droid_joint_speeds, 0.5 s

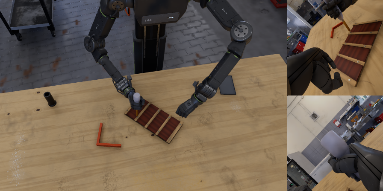R joints -6 32 -29 96 43 24 68, 484 -136 194, 52 85 7, 84 -52 13, 0, tips 30 55 85, 17 30 59, 5 29 59, -8 25 56, -18 24 54. L joints 82 26 -121 78 -58 23 133, 529 50 125, 0 0 -100, -26 97 0, 4, tips 15 -27 90, 15 -52 92, 5 -36 62, -9 -34 56, -18 -33 50. Torso joints 829. Base. Camera 1076 -270 1200, -54 11 -84, 18 98 1

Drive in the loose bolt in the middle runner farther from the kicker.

[0.00, 0.00, -0.01, -0.02, 0.00, 0.02, 0.00, 1.00, 0.000, 0.000, 0.000, 0.000, 0.000, 0.000, 0.000, 0.000, 0.000, 0.000, 0.000, -0.003, 0.000, 0.000, 0.000, 0.00, 0.00, 0.00, 0.00, 0.00, 0.00, 0.00, 0.94, 0.000, 0.000, 0.000, 0.000, 0.000, 0.000, 0.000, 0.000, 0.000, 0.000, 0.000, 0.000, 0.000, 0.000, 0.000, 0.000, 0.000, 0.000, 0.000]
